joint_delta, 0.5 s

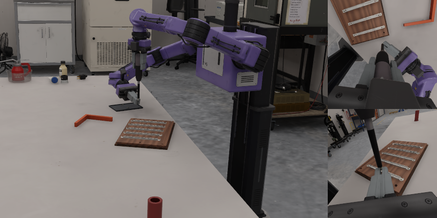R joints 48 55 113 95 -15 -73 106, 458 -100 93, -17 95 -27, 98 18 0, 3. L joints 113 2 84 78 78 110 -107, 455 -87 258, -1 0 -100, 57 -82 0, 32. Torso joints 687. Base. Camera 1130 1771 667, -38 -88 -29, -92 39 4

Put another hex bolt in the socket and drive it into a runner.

R414444552419649418407503 L498501500503499497503490 B500500500
